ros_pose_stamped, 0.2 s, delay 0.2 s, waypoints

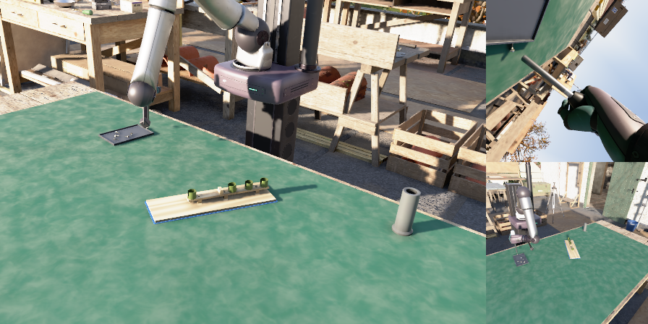R 278 -204 144, -99 -8 -7, 9 -99 -6, 0, tips 34 65 102, 20 38 68, 6 37 68, -9 32 64, -22 31 61. Base. Camera 1290 919 604, -71 -54 -44, -62 78 5
pose: {position: {x: 0.2781, y: -0.2041, z: 0.1442}, orientation: {x: 0.730, y: 0.053, z: -0.681, w: 0.007}}
gripper: {position: 0.0000}
thumb: {thumb_x: 0.0343, thumb_y: 0.0655, thumb_z: 0.1015}
index: {index_x: 0.0200, index_y: 0.0379, index_z: 0.0681}
middle: {middle_x: 0.0056, middle_y: 0.0366, middle_z: 0.0680}
ring: {ring_x: -0.0094, ring_y: 0.0317, ring_z: 0.0639}
little: {little_x: -0.0217, little_y: 0.0305, little_z: 0.0614}
base: {forward: 0.0000, left: 0.0000, turn_left: 0.000}

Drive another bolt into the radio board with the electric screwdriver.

pose: {position: {x: 0.2520, y: -0.2220, z: 0.1470}, orientation: {x: 0.800, y: 0.130, z: -0.578, w: 0.099}}
thumb: {thumb_x: 0.0326, thumb_y: 0.0691, thumb_z: 0.0989}
index: {index_x: 0.0217, index_y: 0.0460, index_z: 0.0562}
middle: {middle_x: 0.0048, middle_y: 0.0446, middle_z: 0.0560}
ring: {ring_x: -0.0107, ring_y: 0.0417, ring_z: 0.0549}
little: {little_x: -0.0216, little_y: 0.0397, little_z: 0.0492}
base: {forward: 0.0002, left: -0.0004, turn_left: 0.000}
